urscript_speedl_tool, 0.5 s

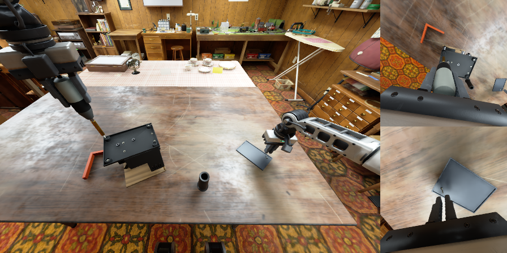R 379 521 342, -1 100 0, -99 -1 11, 8. L -298 189 282, 0 100 0, 91 0 43, 37. Base. Head 0 46. Camera 563, 0 72 70, 100 0 0

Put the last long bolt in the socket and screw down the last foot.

speedl(in_tool([0.015, -0.002, 0.016, 0.01, -0.40, 0.00]), a=5) # right
rq_move(234) # right
speedl(in_tool([0.021, -0.001, 0.024, 0.00, 0.00, 0.00]), a=5) # left
rq_move(193) # left
set_base([0.000, 0.000, 0.000])
set_head([0.00, 0.00])
